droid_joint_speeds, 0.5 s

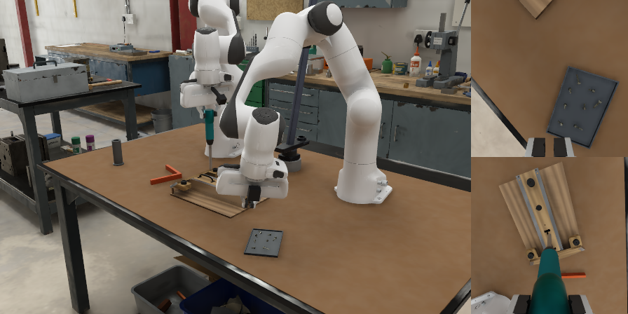R joints 45 -10 -2 135 0 55 -32, 410 -36 305, 0 0 -100, 97 -26 0, 35. L joints 59 26 -55 131 52 46 15, 571 303 125, -2 -23 -97, -76 64 -13, 8. Camera 1456 1134 686, -67 -67 -33, -70 71 -1

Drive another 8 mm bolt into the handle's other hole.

[0.00, 0.05, 0.00, 0.07, 0.00, -0.12, 0.00, 1.00, -0.05, 0.29, 0.15, -0.01, 0.02, -0.27, -0.08, 0.89]
